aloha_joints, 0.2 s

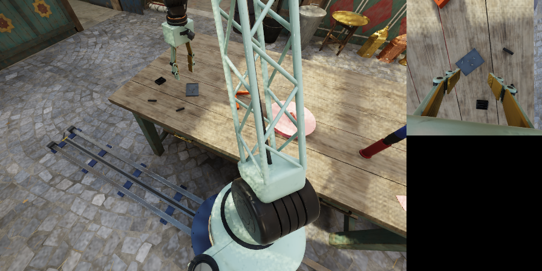R joints 10 35 102 -1 44 -24, 773 -141 126, -3 -1 -100, -26 97 0, 90. Torso joints 6. Base. Camera 41 174 663, 48 -29 -83, -51 -86 0
[0.181, 0.614, 1.784, -0.016, 0.762, -0.425, 0.51, 0.006, 0.000, 0.000, 0.000]

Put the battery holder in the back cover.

[0.141, 0.667, 1.727, -0.002, 0.746, -0.407, 0.53, 0.006, 0.000, 0.000, 0.000]
